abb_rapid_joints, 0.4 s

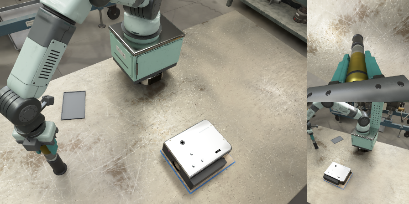R joints 56 51 -11 82 11 48 -35, 257 -537 169, 0 0 -100, 59 81 0, 34. Camera 662 -489 829, -46 40 -80, 57 82 8
MoveAbsJ [56.1,50.9,-11.1,82.3,11.2,48.1,-34.6], vmax, fine, tool0;
g_MoveTo 33.8;

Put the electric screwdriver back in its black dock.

MoveAbsJ [56.1,51.2,-11.0,82.1,11.2,48.2,-34.6], vmax, fine, tool0;
g_MoveTo 23.3;
